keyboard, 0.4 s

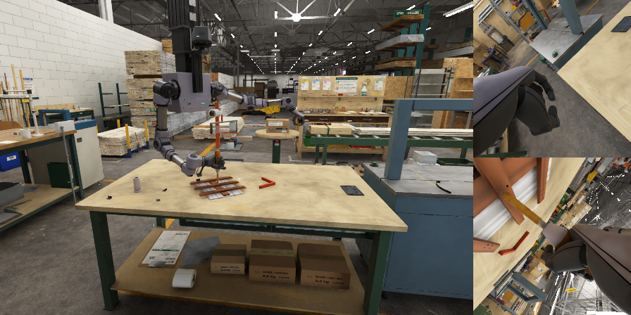R -59 467 1559, 98 11 -14, 12 14 98, 0, tips 35 63 104, 21 37 69, 5 36 69, -11 31 65, -25 29 62. L 521 311 2194, 0 100 0, -94 0 33, 2, tips 16 -34 108, 22 -58 110, 5 -43 74, -11 -40 66, -27 -38 59. Base. Camera 1384, 0 26 97, 100 0 0

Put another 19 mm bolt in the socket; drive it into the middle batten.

R> f1 s1
